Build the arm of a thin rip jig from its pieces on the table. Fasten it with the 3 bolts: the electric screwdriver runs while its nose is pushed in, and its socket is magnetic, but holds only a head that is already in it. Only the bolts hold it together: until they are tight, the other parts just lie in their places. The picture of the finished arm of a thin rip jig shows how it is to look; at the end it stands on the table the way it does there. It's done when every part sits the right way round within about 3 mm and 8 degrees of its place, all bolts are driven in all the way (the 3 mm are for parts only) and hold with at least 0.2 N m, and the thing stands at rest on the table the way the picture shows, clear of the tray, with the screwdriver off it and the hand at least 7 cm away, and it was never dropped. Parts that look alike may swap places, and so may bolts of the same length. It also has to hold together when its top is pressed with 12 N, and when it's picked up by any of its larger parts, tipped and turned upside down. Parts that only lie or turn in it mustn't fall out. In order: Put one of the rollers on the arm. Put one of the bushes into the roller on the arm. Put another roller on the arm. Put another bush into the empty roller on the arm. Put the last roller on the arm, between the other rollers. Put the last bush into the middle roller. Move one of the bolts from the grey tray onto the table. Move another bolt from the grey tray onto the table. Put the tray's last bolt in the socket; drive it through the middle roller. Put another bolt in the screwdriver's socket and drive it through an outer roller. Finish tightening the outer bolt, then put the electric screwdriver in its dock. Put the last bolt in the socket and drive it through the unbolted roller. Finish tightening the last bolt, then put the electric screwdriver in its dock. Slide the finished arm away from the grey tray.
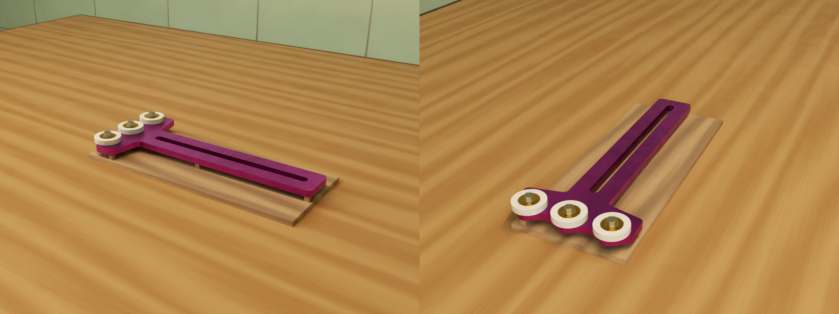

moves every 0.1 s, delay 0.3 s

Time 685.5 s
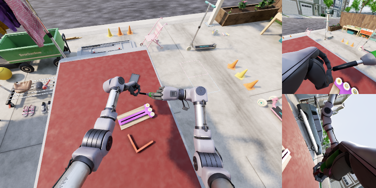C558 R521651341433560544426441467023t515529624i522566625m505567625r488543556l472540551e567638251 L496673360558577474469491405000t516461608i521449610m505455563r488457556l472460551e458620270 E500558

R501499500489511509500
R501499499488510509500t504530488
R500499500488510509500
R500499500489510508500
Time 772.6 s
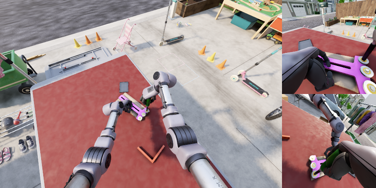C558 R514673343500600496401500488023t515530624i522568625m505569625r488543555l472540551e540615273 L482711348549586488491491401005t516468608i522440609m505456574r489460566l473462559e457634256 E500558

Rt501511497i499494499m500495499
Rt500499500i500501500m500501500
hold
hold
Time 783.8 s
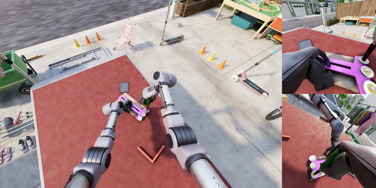C558 R513673343500600496401499488020t515532623i522567625m505567625r488543556l472540551e540615273 L482711348549586488491491401005t516468608i522440609m505456574r489460566l473462559e457634256 E500558

hold
hold
hold
hold
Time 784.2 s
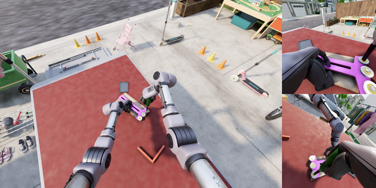C558 R513673343500600496401499488020t515532623i522567625m505567625r488543556l472540551e540615273 L482711348549586488491491401005t516468608i522440609m505456574r489460566l473462559e457634256 E500558

hold
hold
hold
hold
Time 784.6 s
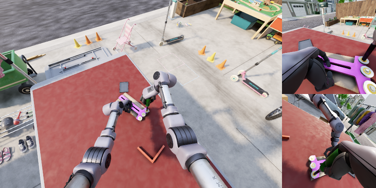C558 R513673343500600496401499488020t515532623i522567625m505567625r488543556l472540551e540615273 L482711348549586488491491401005t516468608i522440609m505456574r489460566l473462559e457634256 E500558

hold
hold
hold
hold
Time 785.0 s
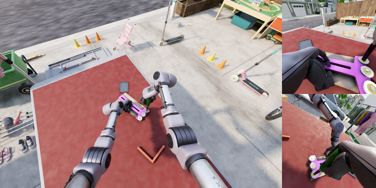C558 R513673343500600496401499488020t515532623i522567625m505567625r488543556l472540551e540615273 L482711348549586488491491401005t516468608i522440609m505456574r489460566l473462559e457634256 E500558

hold
hold
hold
hold
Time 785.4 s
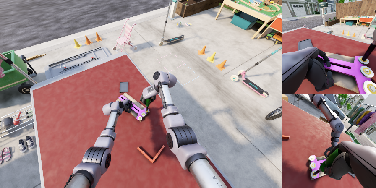C558 R513673343500600496401499488020t515532623i522567625m505567625r488543556l472540551e540615273 L482711348549586488491491401005t516468608i522440609m505456574r489460566l473462559e457634256 E500558

hold
hold
hold
hold
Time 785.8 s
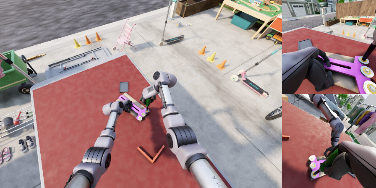C558 R513673343500600496401499488020t515532623i522567625m505567625r488543556l472540551e540615273 L482711348549586488491491401005t516468608i522440609m505456574r489460566l473462559e457634256 E500558

hold
hold
hold
hold
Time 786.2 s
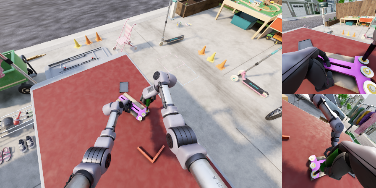C558 R513673343500600496401499488020t515532623i522567625m505567625r488543556l472540551e540615273 L482711348549586488491491401005t516468608i522440609m505456574r489460566l473462559e457634256 E500558

hold
hold
hold
hold
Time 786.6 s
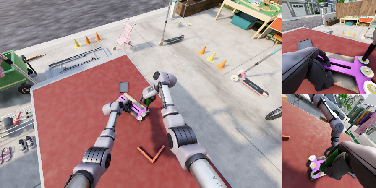C558 R513673343500600496401499488020t515532623i522567625m505567625r488543556l472540551e540615273 L482711348549586488491491401005t516468608i522440609m505456574r489460566l473462559e457634256 E500558

hold
hold
hold
hold
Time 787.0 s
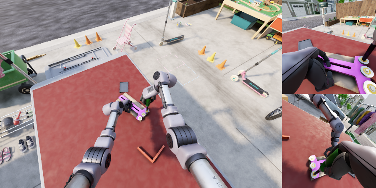C558 R513673343500600496401499488020t515532623i522567625m505567625r488543556l472540551e540615273 L482711348549586488491491401005t516468608i522440609m505456574r489460566l473462559e457634256 E500558

hold
hold
hold
hold
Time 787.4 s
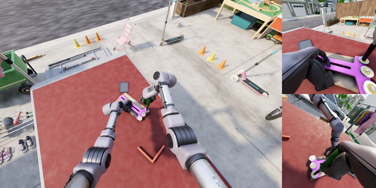C558 R513673343500600496401499488020t515532623i522567625m505567625r488543556l472540551e540615273 L482711348549586488491491401005t516468608i522440609m505456574r489460566l473462559e457634256 E500558

hold
hold
hold
hold
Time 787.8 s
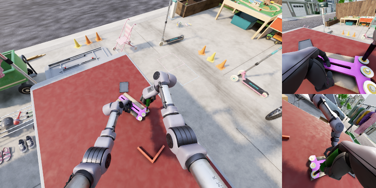C558 R513673343500600496401499488020t515532623i522567625m505567625r488543556l472540551e540615273 L482711348549586488491491401005t516468608i522440609m505456574r489460566l473462559e457634256 E500558

hold
hold
hold
hold
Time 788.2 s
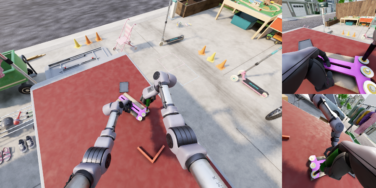C558 R513673343500600496401499488020t515532623i522567625m505567625r488543556l472540551e540615273 L482711348549586488491491401005t516468608i522440609m505456574r489460566l473462559e457634256 E500558

hold
hold
hold
hold
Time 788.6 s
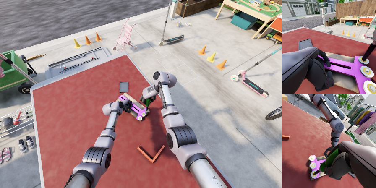C558 R513673343500600496401499488020t515532623i522567625m505567625r488543556l472540551e540615273 L482711348549586488491491401005t516468608i522440609m505456574r489460566l473462559e457634256 E500558

hold
hold
hold
hold
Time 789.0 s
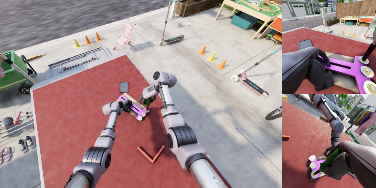C558 R513673343500600496401499488020t515532623i522567625m505567625r488543556l472540551e540615273 L482711348549586488491491401005t516468608i522440609m505456574r489460566l473462559e457634256 E500558

hold
hold
hold
hold
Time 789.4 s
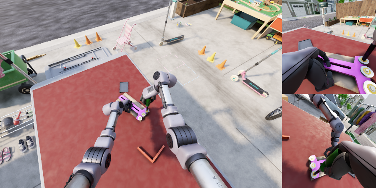C558 R513673343500600496401499488020t515532623i522567625m505567625r488543556l472540551e540615273 L482711348549586488491491401005t516468608i522440609m505456574r489460566l473462559e457634256 E500558

hold
hold
hold
hold
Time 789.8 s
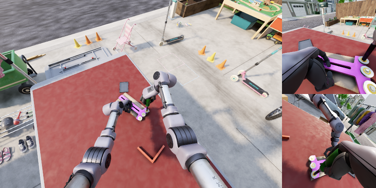C558 R513673343500600496401499488020t515532623i522567625m505567625r488543556l472540551e540615273 L482711348549586488491491401005t516468608i522440609m505456574r489460566l473462559e457634256 E500558

hold
hold
hold
hold
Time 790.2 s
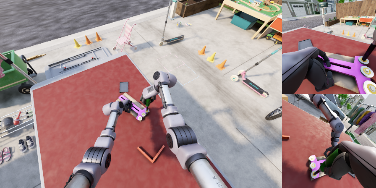C558 R513673343500600496401499488020t515532623i522567625m505567625r488543556l472540551e540615273 L482711348549586488491491401005t516468608i522440609m505456574r489460566l473462559e457634256 E500558

hold
hold
hold
hold
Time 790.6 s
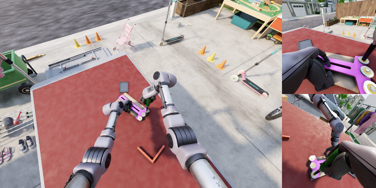C558 R513673343500600496401499488020t515532623i522567625m505567625r488543556l472540551e540615273 L482711348549586488491491401005t516468608i522440609m505456574r489460566l473462559e457634256 E500558

hold
hold
hold
hold
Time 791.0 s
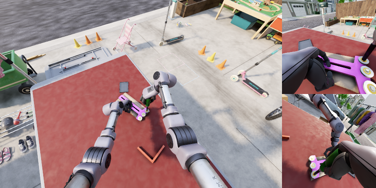C558 R513673343500600496401499488020t515532623i522567625m505567625r488543556l472540551e540615273 L482711348549586488491491401005t516468608i522440609m505456574r489460566l473462559e457634256 E500558

hold
hold
Rm500483493
hold
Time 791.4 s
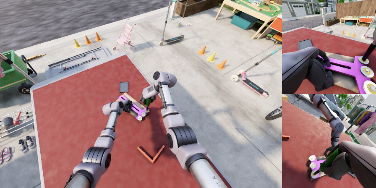C558 R513673343500600496401499488020t515532623i522567625m505567625r488543556l472540551e540615273 L482711348549586488491491401005t516468608i522440609m505456574r489460566l473462559e457634256 E500558

hold
Rt504523492i499487497m500486495
Rt503519494i499490498m500488496
Rt503516495i499491498m500490497
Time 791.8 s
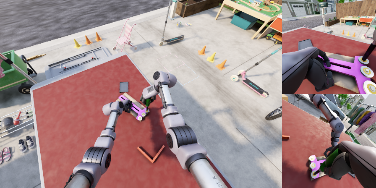C558 R513673343500600496401499488020t515532623i522567625m505567625r488543556l472540551e540615273 L482711348549586488491491401005t516468608i522440609m505456574r489460566l473462559e457634256 E500558

Rt502513496i500493498m500492497
Rt502510497i500495498m500494497
Rt501508498i500496499m500495498 L500501500
hold
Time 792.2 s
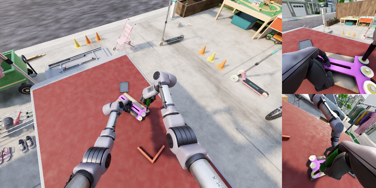C558 R513673343500600496401499488020t516531624i522567625m505567625r488543556l472540551e540615273 L482711348549586488491491401005t516468608i522440609m505456574r489460566l473462559e457634256 E500558

Rt502513496i500493499m500493498 L500501499i500499500
Rt502515495i499492498m500492497 L500502499
Li500499501
Rt501514496m500492498 L500503499
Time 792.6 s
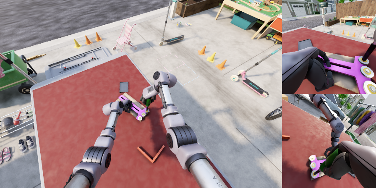C558 R514673343500600496401499488021t516531624i522567625m505567625r488543556l472540551e540615273 L482711348549586488491491401004t516468608i522440609m505456574r489460566l473462559e457634256 E500558

hold
Li500498502
Ri500493498m500493497 Li500497502
Rt501513496i500494498
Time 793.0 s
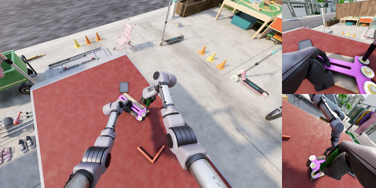C558 R513673343500600496401499488021t516531624i522567625m505567625r488543556l472540551e539615273 L482711348549586488491492401004t516468608i522441608m505456574r489460566l473462559e457634257 E500558

Rt501512497m500494498 Li500496502
Rt501513496m500493498 Li500496503
Rt502515495i500493498m500492497
Rt502516495i499492498 Li500496503
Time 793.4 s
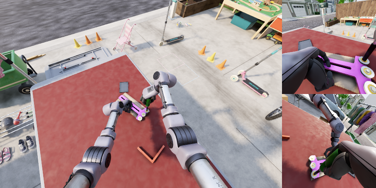C558 R513673343500600496401499488021t515531624i522567625m505567625r488543556l472540551e539615273 L482711348549586488491492401004t516468608i522441609m505456574r489460566l473462559e457634257 E500558

Li500495503
Rt502517495m500491497
hold
hold
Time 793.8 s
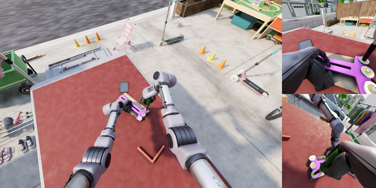C558 R513673343500600496401499488020t515531624i522567625m505567625r488543556l472540551e540615273 L482711348549586488491492401004t516468608i522441609m505456574r489460566l473462559e457634257 E500558

Li501494503
Rt501516495
hold
Rt501515495m500492497 Li501494504
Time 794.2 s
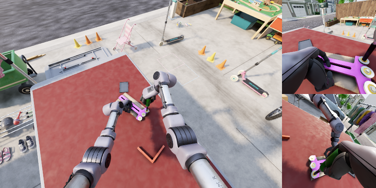C558 R513673343500600496401499488020t515532624i522567625m505567625r488543556l472540551e540615273 L482711348549586488491492401004t516468608i522441609m505456574r489460566l473462559e457634256 E500558

Rt502518494i499491498m500490497
Rt503527489i499486496m500486494
Rt504529488i499485496m500484494 Li501493504
Rt504530487i499485495
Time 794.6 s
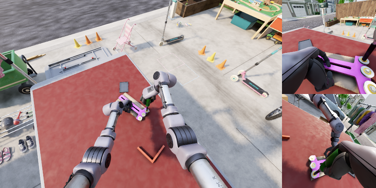C558 R513673343500600496401499488020t515532624i522567625m505567625r488543556l472540551e540615273 L482711348549586488491492401004t516468608i522440609m505456574r489460566l473462559e457634256 E500558

hold
hold
hold
Ri499484495m500483493
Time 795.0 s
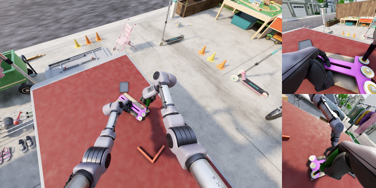C558 R513673343500600496401499488020t515532624i522567625m505567625r488543556l472540551e540615273 L482711348549586488491492401004t516468608i522440609m505456574r489460566l473462559e457634256 E500558

Li501492504
hold
hold
hold
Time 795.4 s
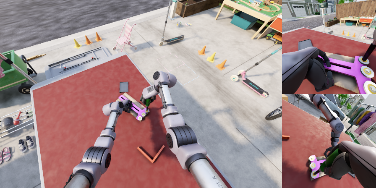C558 R513673343500600496401499488020t515532624i522567625m505567625r488543556l472540551e540615273 L482711348549586488491492401004t516468608i522440609m505456574r489460566l473462559e457634256 E500558

hold
hold
hold
hold
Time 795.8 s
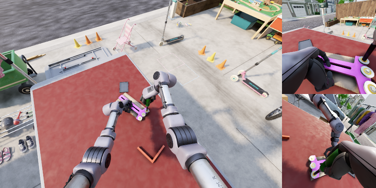C558 R513673343500600496401499488020t515532624i522566625m505567625r488543556l472540551e540615273 L482711348549586488491492401005t516468608i522439609m505456574r489460566l473462559e457634256 E500558

Li501493504
hold
hold
hold
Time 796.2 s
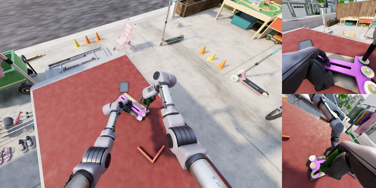C558 R513673343500600496401499488020t515532624i522566625m505567625r488543556l472540551e540615273 L482711348549586488491492401005t516468608i522439609m505456574r489460566l473462559e457634256 E500558

hold
Li501492505
hold
hold
